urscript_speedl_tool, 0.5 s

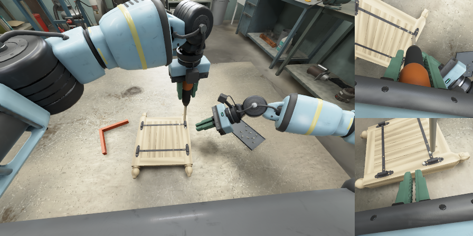R 90 436 294, -81 58 0, 1 1 100, 7. L 32 300 340, 0 100 0, 97 0 24, 37. Base. Head -5 52. Camera 1272, 0 79 62, 100 0 0

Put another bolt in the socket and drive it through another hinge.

speedl(in_tool([-0.124, 0.020, -0.146, -0.01, -1.03, 0.24]), a=5) # right
rq_move(235) # right
speedl(in_tool([0.022, 0.016, 0.010, 0.00, 0.00, 0.00]), a=5) # left
rq_move(255) # left
set_base([0.000, 0.000, 0.000])
set_head([0.00, 0.00])
